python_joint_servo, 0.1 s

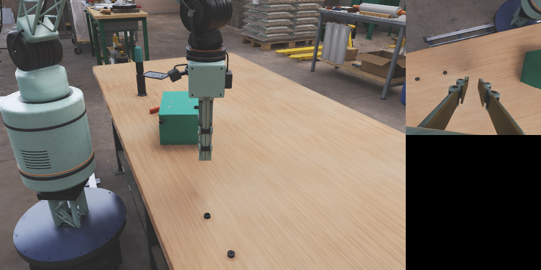R joints 124 36 103 1 43 -39, -389 -630 122, 2 1 -100, 100 7 3, 32. Torso joints 15. Base. Camera -1113 -653 538, 89 3 -46, 4 -100 0
arm.servo_j([2.165, 0.627, 1.792, 0.021, 0.742, -0.685])
arm.gripper.move(0.032)
torso.move(0.015)
base.move(0.000, 0.000, 0.000)

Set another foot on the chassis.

arm.servo_j([2.212, 0.679, 1.726, 0.004, 0.736, -0.667])
